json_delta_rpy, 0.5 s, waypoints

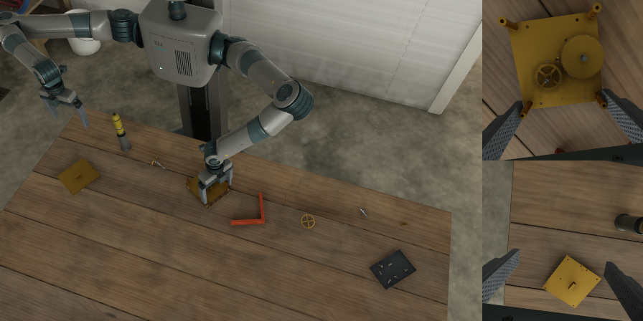R 439 -333 206, 0 0 -100, 0 100 0, 128. L 485 301 65, 0 0 -100, -87 48 0, 118. Base. Camera 1240 618 1468, -54 -16 -82, -31 95 2

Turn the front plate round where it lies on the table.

{"right": {"position": {"x": 0.2, "y": 0.2, "z": 0.3}, "rotation": {"roll": -0.1, "pitch": 0.0, "yaw": 0.0}}, "left": {"position": {"x": -7.1, "y": 3.7, "z": -0.7}, "rotation": {"roll": 0.0, "pitch": 0.0, "yaw": 8.7}, "grip": 0.84}, "base": {"forward": 0.0, "left": 0.2, "turn_left": 0.0}}
